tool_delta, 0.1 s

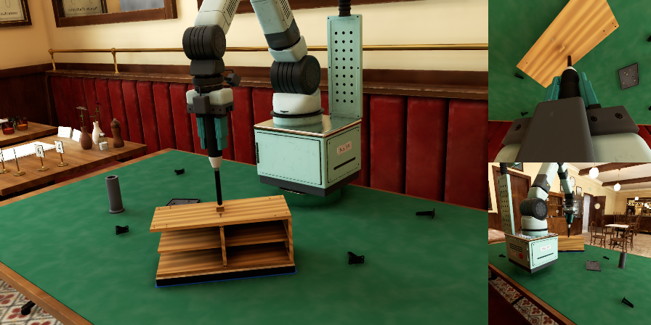R -90 282 1074, 0 100 0, -88 0 47, 33. Camera 573, -2 30 95, 100 8 0

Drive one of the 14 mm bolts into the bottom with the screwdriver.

R499500505500499500467
